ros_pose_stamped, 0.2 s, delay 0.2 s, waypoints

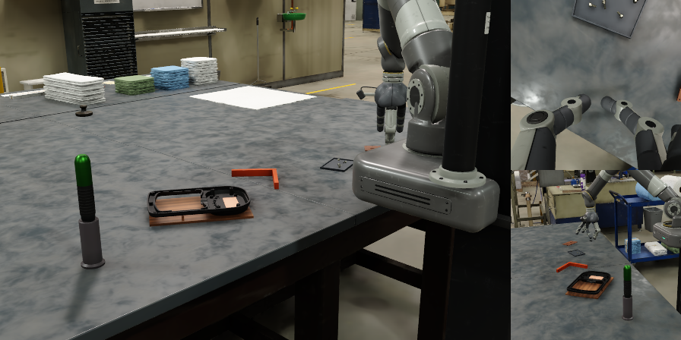R 459 -428 90, -2 3 -100, 55 -83 -4, 14, tips 0 -20 176, 30 124 157, 0 18 178, -30 124 157. Base. Camera -512 1049 542, 69 -66 -30, -69 -72 -1
pose: {position: {x: 0.4591, y: -0.4279, z: 0.0896}, orientation: {x: -0.957, y: -0.290, z: 0.005, w: 0.018}}
gripper: {position: 0.0143}
thumb: {thumb_x: 0.0000, thumb_y: -0.0198, thumb_z: 0.1759}
index: {index_x: 0.0303, index_y: 0.1245, index_z: 0.1566}
middle: {middle_x: 0.0000, middle_y: 0.0178, middle_z: 0.1777}
ring: {ring_x: -0.0303, ring_y: 0.1245, ring_z: 0.1566}
base: {forward: 0.0000, left: 0.0000, turn_left: 0.000}

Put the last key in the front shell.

pose: {position: {x: 0.4418, y: -0.5184, z: 0.0876}, orientation: {x: -0.958, y: -0.288, z: 0.004, w: 0.014}}
gripper: {position: 0.0145}
thumb: {thumb_x: 0.0000, thumb_y: -0.0199, thumb_z: 0.1759}
index: {index_x: 0.0303, index_y: 0.1241, index_z: 0.1569}
middle: {middle_x: 0.0000, middle_y: 0.0179, middle_z: 0.1777}
ring: {ring_x: -0.0303, ring_y: 0.1241, ring_z: 0.1569}
